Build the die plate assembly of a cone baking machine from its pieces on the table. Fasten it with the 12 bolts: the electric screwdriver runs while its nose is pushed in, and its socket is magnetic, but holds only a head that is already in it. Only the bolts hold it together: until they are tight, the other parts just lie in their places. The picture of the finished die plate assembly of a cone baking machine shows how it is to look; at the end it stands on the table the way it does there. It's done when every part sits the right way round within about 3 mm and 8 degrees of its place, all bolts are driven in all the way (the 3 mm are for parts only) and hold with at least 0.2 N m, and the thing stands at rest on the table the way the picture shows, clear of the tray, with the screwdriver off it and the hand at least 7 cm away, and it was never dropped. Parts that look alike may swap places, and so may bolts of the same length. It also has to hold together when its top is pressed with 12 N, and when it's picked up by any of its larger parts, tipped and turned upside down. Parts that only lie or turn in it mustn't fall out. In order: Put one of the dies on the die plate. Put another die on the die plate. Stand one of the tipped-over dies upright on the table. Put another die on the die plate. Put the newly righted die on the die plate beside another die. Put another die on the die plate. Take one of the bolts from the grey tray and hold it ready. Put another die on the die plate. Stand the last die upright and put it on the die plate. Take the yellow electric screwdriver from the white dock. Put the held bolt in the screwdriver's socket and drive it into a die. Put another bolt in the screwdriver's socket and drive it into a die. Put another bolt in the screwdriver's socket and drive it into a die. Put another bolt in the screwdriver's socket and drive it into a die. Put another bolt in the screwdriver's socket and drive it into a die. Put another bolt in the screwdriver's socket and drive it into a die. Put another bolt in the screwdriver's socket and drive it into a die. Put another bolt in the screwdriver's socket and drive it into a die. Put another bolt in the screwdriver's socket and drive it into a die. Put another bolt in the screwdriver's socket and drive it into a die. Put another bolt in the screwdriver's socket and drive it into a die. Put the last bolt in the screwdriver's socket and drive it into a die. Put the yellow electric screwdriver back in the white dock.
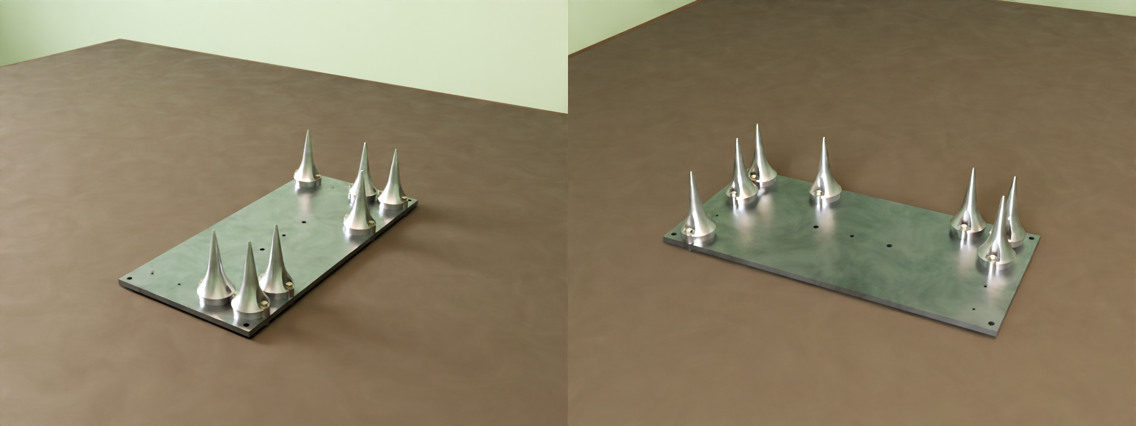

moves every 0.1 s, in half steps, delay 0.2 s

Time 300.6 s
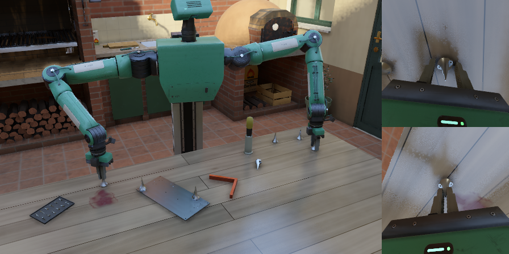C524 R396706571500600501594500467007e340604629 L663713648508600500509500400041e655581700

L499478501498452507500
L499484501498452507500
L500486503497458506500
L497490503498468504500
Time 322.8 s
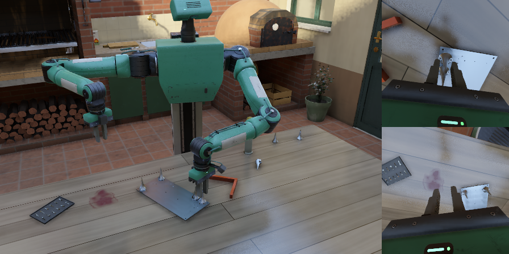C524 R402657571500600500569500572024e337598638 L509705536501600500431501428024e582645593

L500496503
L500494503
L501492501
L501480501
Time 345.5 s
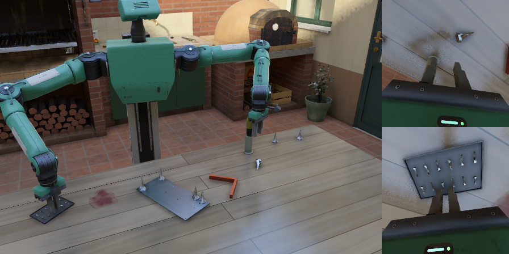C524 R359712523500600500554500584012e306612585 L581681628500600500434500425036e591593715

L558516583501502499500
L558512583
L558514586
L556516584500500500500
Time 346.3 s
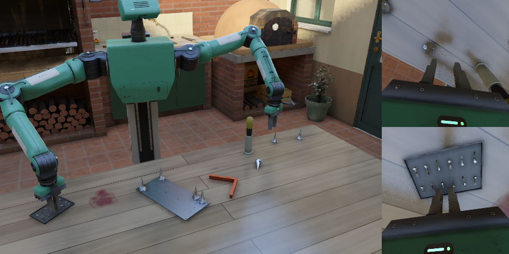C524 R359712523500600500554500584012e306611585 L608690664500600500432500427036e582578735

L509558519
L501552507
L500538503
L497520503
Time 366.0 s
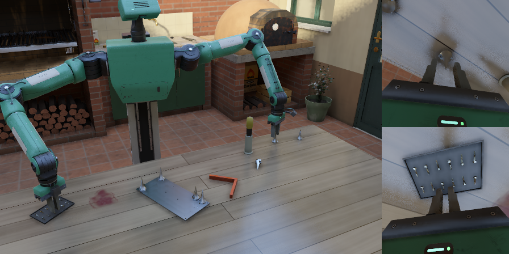C524 R359712523500600500554500584012e306611585 L614706673500600500432500427025e585582729

R496510498 L500500500
R496506501
R497504503
R499506501
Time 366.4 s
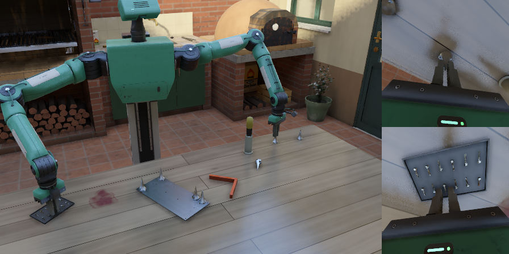C524 R359714522500600500554500584012e307613584 L615706672500600500432500427008e585583729

R499506501
hold
hold
R499504501
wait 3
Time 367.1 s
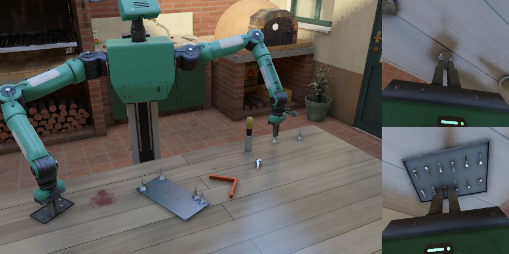C524 R358715522500600500554500584012e307613584 L615706672500600500432500427008e585583729

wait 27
R499504501500498500488
R499502501 L500484500
R499502501500500500500 L500460500
R499500501 L497434500
L492414497
L482418481500508500500
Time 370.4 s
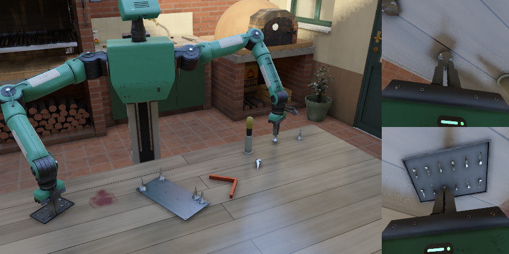C524 R358715522500600500554500584002e307613584 L615703672500600500432500427008e584581731

L472434461500520500500
L461454440500532500500
L450470429500542500500
L442480420499546501500e521530473
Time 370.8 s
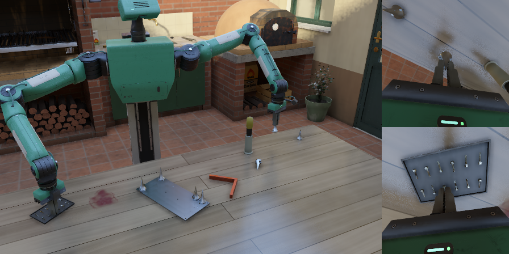C524 R358715522500600500554500584002e307613584 L611686668500600500427500432008e580576736

L441484416499546501500
L444484416500544500500
L445484417500544500500
L445484417499544501500
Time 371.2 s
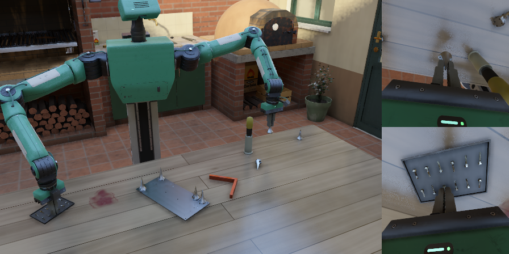C524 R358715522500600500554500584002e307613584 L600681650500600500408499460008e584581731

L444486416499544501500
L441488418500544500500
L438486421500546500500
L436484423499546501500
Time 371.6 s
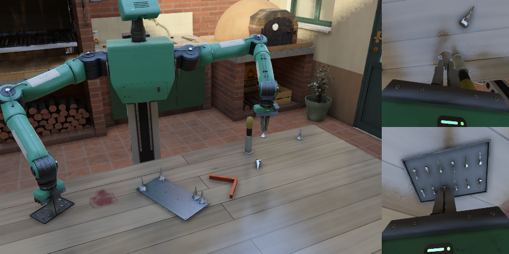C524 R358715522500600500554500584002e307613584 L588678632499600500400499493008e590589719

L434484425497546500500
L429488426499546499500
L425492428500546500500e508546408
L423494432500548500500
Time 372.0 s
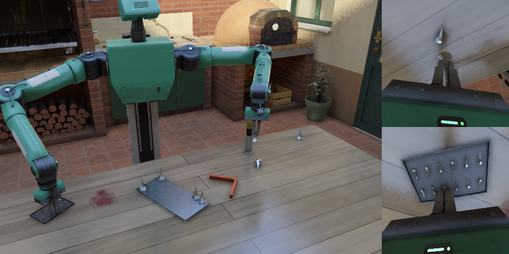C524 R358715522500600500554500584002e307613584 L574675614499600500404499528008e594600704

L422492436499548501500
L419494442499548501500
L416496447497548500500
L411498454499548501500
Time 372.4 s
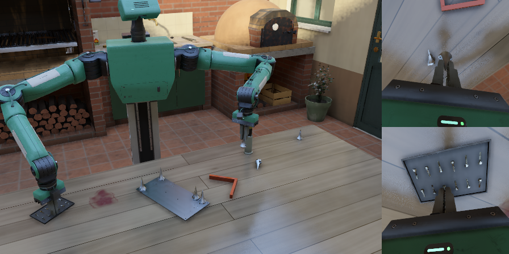C524 R358715522500600500554500584002e307613585 L557674599499600501421499561008e594610684

L408500460500548500500
L405502462500548500500
L407504464499548501500
L406506469499548501500e465520415
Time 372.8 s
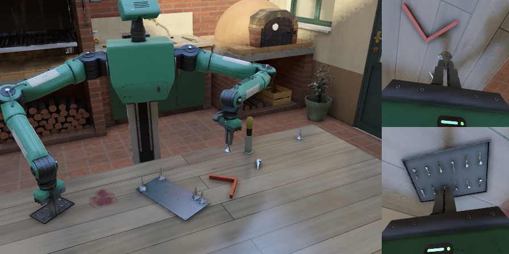C524 R358715522500600500554500584002e307613585 L537674588499600500448499586008e591618665

L403506475497546500500
L400506481497544500500
L399506488499544501500
L398508490500544500500
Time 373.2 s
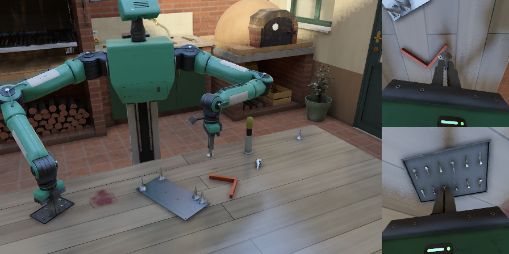C524 R358715522500600500554500584002e307613585 L516676581499600500483500598008e583623647

L399512488500544500500
L400514486499544501500
L400512489499544501500
L400510489499546501500e431508431
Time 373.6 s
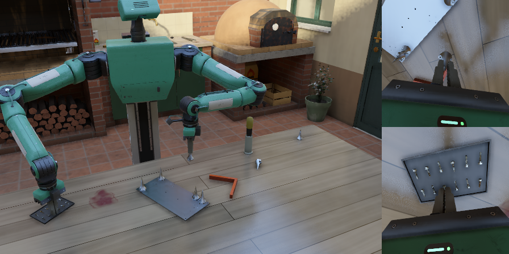C524 R358715522500600500554500584002e307613585 L494678578499600501517500599008e571628630

L400510489499546501500
L408514489499544501500
L420522490499544501500
L437536493499534501500
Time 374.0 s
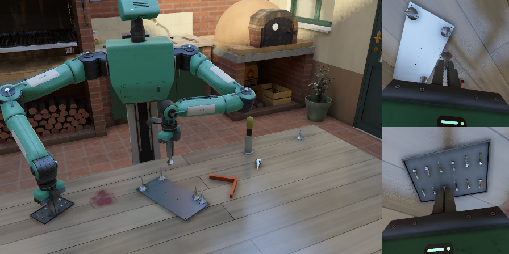C524 R358715522500600500554500584002e307613585 L471681575498600501550500587008e556631616

L455552495
L475562499
L491564502
L500552503
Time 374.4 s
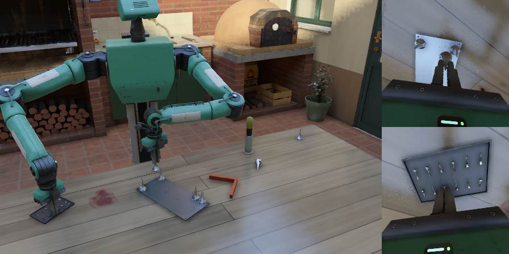C524 R358715522500600500554500584002e307613585 L456691573498600501569501573008e543637609

L503536503
L503520503
L501508501
hold
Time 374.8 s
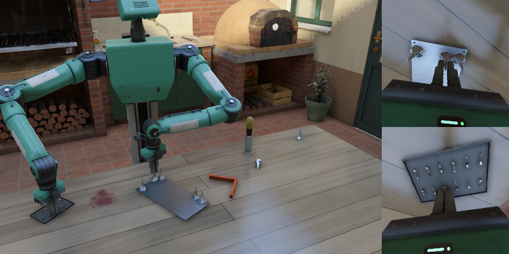C524 R358715522500600500554500584002e307613585 L455701573498600500568501573008e542640610

hold
hold
hold
hold
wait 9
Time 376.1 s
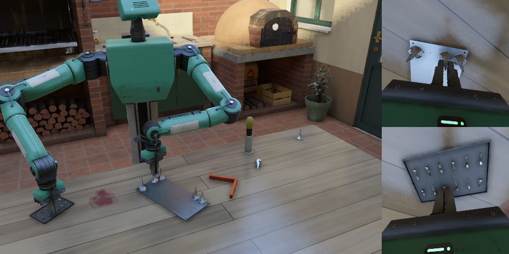C524 R358715522500600500554500584002e307613585 L456703573498600500568501573008e542641611

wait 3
L503498500
L504500499
L503500500
L501500501
L501500501
L501502501
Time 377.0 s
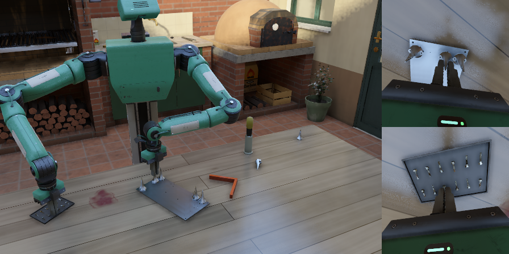C524 R358715522500600500554500584002e307613585 L456703573498600500568501573008e542641611

L500502503
L500502503
L501502501
L501502501
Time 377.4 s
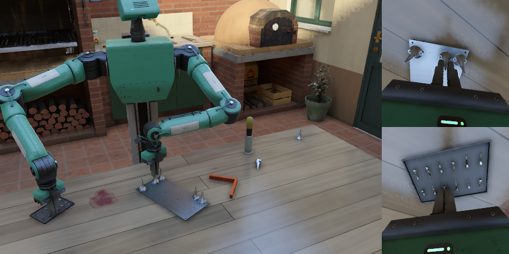C524 R358715522500600500554500584002e307613585 L456704573498600500568501573008e542641611

hold
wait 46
L503500503500500500516
hold
hold
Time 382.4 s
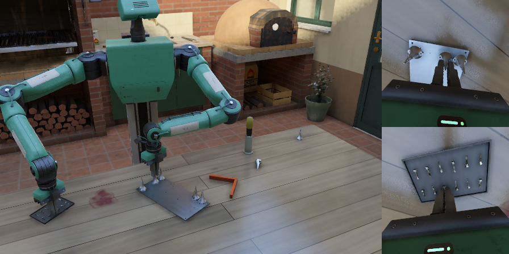C524 R358715522500600500554500584002e307613585 L456704573498600500568501573008e542642611

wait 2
L500496500
L500494500
L501494501
L503480503
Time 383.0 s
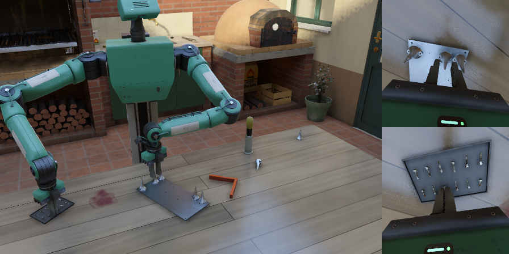C524 R358715522500600500554500584002e307613585 L456704573498600500568501573024e542642611

L503458503
L513444505500498500500
L529442511500494500500
L550454519500482500500
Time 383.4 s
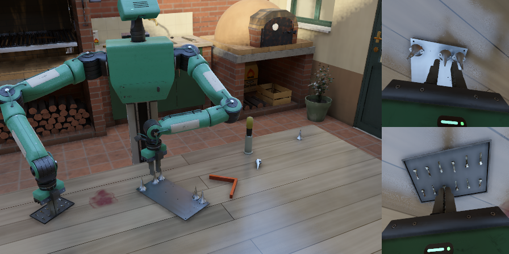C524 R358715522500600500554500584002e307613585 L456700573498600500568501573024e542640610

L570472525501466499500e558484533
L582486530501454499512
L591490530500452500500
L596494533501454501500
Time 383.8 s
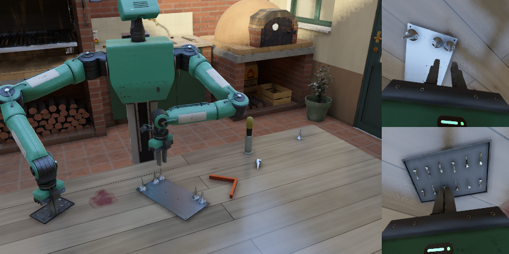C524 R358715522500600500554500584002e307613585 L466690576498600500557501582024e552635615

L598496535503454500500
L598498535501452499500
L598498535501452499500
L598498535501454499500
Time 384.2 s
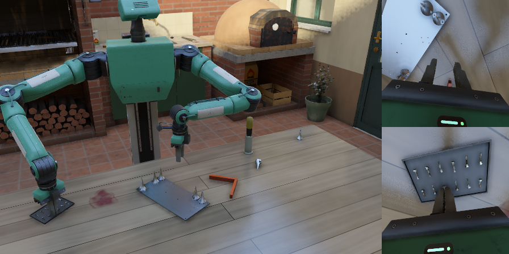C524 R358715522500600500554500584002e307613585 L487688583498600500524500597036e569634630

L598496532500454500500
L599496531500454500500
L598496532501454499500e541464582
L596494533501454499500
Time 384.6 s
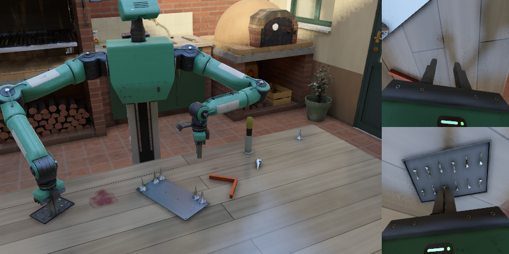C524 R358715522500600500554500584002e307613585 L509688590498600500488500599036e582630649

L596494533500452500500
L595496538500452500500
L592496540501454499500
L590496542503454500500
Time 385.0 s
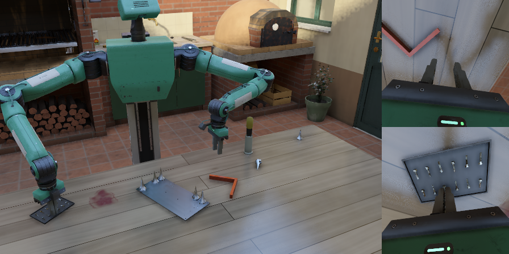C524 R358715522500600500554500584002e307613584 L530687597498600500453499588036e590622669

L592498543500452500500
L592500546500452500500
L592500549501452499500
L590500550501454499500
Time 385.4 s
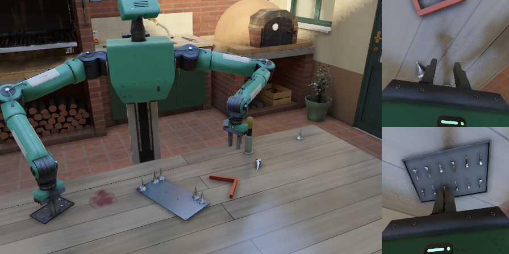C524 R358715522500600500554500584002e307613584 L551687605498600500425499566036e594613687

L588500554500454500500
L588502560500452500500
L588502563500452500500
L587502564500454500500
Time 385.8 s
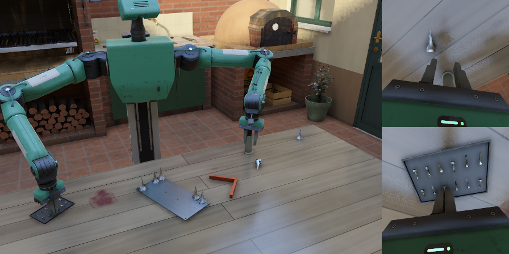C524 R358715522500600500554500584002e307613584 L571687616498600500406498534036e594603702

L585502563501454499500e488468546
L581502564501452499500
L580500565500452500500
L579500568500454500500
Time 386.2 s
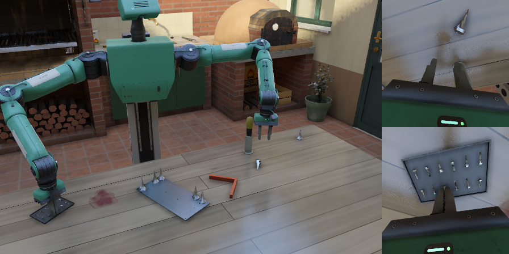C524 R358715522500600500554500584002e307613584 L591688630499600500400499499036e592593714

L581502570500454497500
L581502570500454497500e489484524
L578504570500454500500
L577504568500454500500
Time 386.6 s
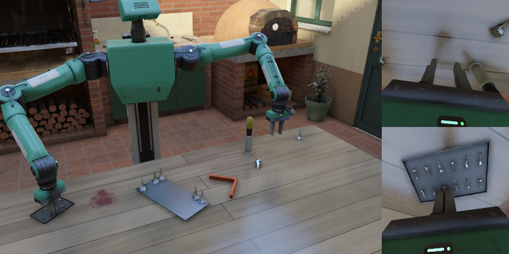C524 R358715522500600500554500584002e307614585 L609689644499600500407499463036e589586722

L575504569501452499500
L574502568501452499500
L574500568500454500500
L572502569500454500500
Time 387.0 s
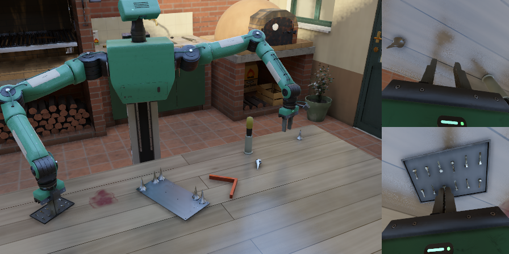C524 R358715522500600500554500584002e307614585 L627690659499600500426499432036e587583725

L570504566500452497500
L563510559500456497500
L555518547500466500500
L540532531500480500500
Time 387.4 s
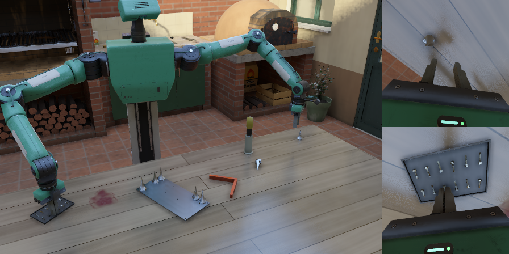C524 R358715522500600500554500584002e307614584 L643691674499600500455500410036e587583725

L521552516501492499500
L507556507
L499546501
L497528500
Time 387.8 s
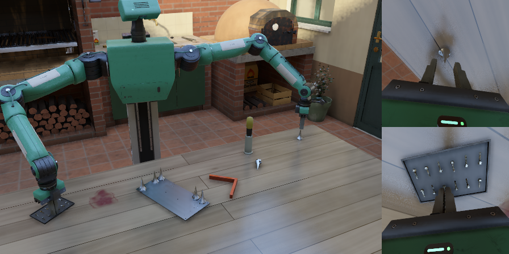C524 R358715522500600500554500584002e307614584 L653699681499600500472500404036e589588721

L497510500
hold
hold
hold
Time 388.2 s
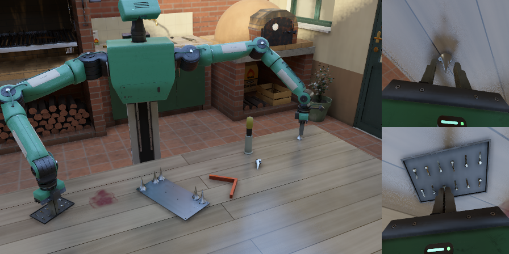C524 R359715522500600500554500584002e307614584 L653706681500600500472500404036e591592717

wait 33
L496496501500500500488
L493496501
L494496503500500500466
hold
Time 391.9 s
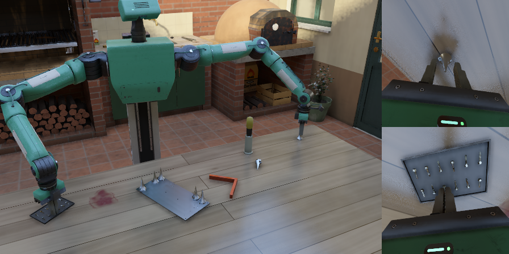C524 R359715522500600500554500584002e307614585 L652706681500600500472500404025e591592718

hold
hold
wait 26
L497484500
L497458500
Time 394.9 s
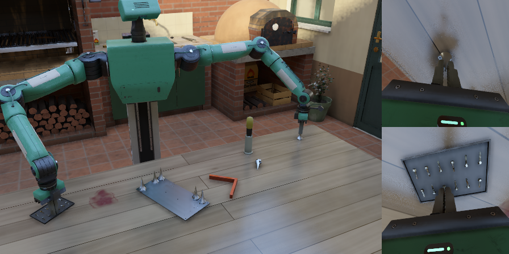C524 R358715522500600500554500584002e307614585 L652706681499600500472500404008e590591718

L497430500
L496410498
L489406491499502499500e482466539
L477412481500506500500
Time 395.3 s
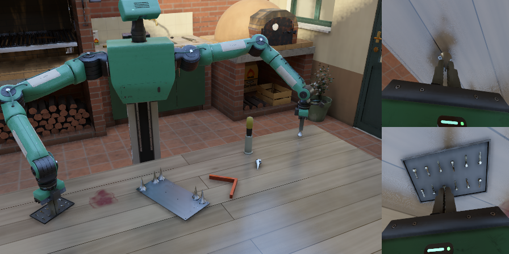C524 R359715522500600500554500584002e307614585 L652698681500600500472500404008e589587721

L464428467500518500500
L452446454500536500500
L443462441500548500500
L435470435500550500500
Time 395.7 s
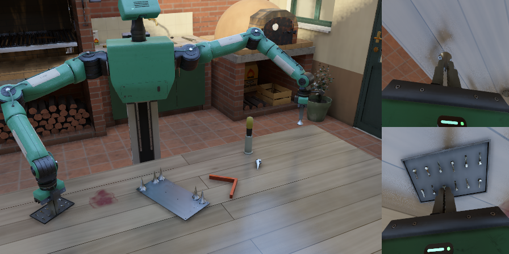C524 R358715522500600500554500584002e307613584 L648680676500600500465500406008e585580729

L429476429499550501500
L426478429499550501500
L425478431500550500500
L425478428500550500500
